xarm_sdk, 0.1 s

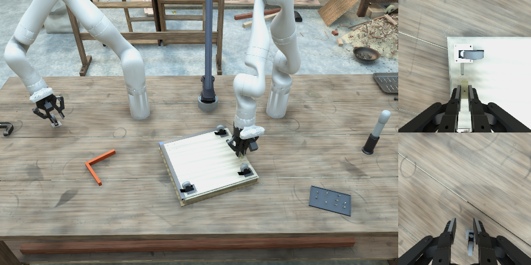R 204 -664 868, 1 21 -98, 55 -82 -17, 32. L 410 116 858, 2 -1 -100, 34 -94 1, 12. Camera 1311 -56 1812, -73 1 -69, 1 100 0
right.set_servo_cartesian([203.8, -664.3, 868.4, -170.2, -6.8, 33.0])
right.set_gripper_position(318)
left.set_servo_cartesian([409.8, 116.4, 857.6, 179.3, -1.0, 19.7])
left.set_gripper_position(121)

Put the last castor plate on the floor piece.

right.set_servo_cartesian([162.5, -696.6, 854.9, -175.8, -2.9, 34.0])
left.set_servo_cartesian([407.9, 118.7, 839.9, 180.6, -1.4, 19.0])
left.set_gripper_position(4)
